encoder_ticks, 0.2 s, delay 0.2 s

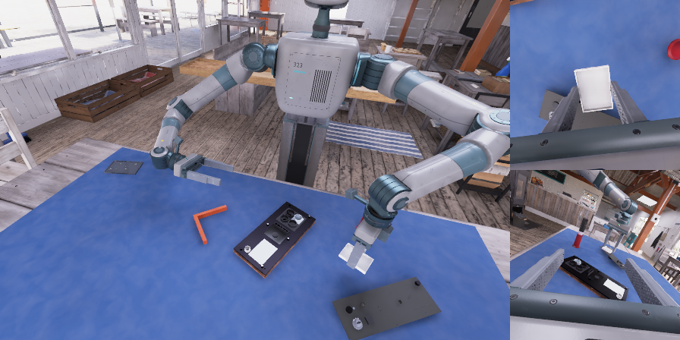R joints 17 55 -31 95 -35 68 -110, 496 -224 181, 1 100 -4, 97 1 25, 115. L joints 86 42 -105 96 -95 72 -61, 622 257 91, 0 0 -100, -89 45 0, 59. Torso joints 732. Base. Camera 1121 57 726, -77 -20 -61, -29 96 4
2239,2670,1700,3133,1651,2818,802,115,3028,2523,849,3142,964,2872,1353,59,732,0,0,2048

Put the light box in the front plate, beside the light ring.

2230,2661,1709,3113,1667,2841,777,115,3020,2383,850,3097,964,2870,1068,56,737,0,0,2048
